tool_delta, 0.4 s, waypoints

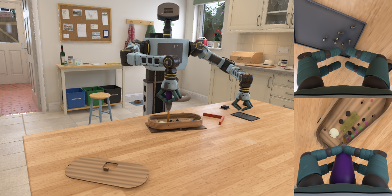R 121 324 1155, -2 100 4, 86 3 -51, 1, tips 19 -9 107, 19 9 106, -19 11 107, -19 -11 107. L 639 449 1455, -2 100 -2, -81 0 59, 7, tips 19 12 109, 19 -12 109, -19 -12 109, -19 12 109. Base. Camera 1228, 1 25 97, 100 -2 0

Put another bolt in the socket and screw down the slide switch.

R500501501500500500499t500507494i500489490m500487489r501513489 L500500500t500500500i500500500m500499500r500500500 B500500500
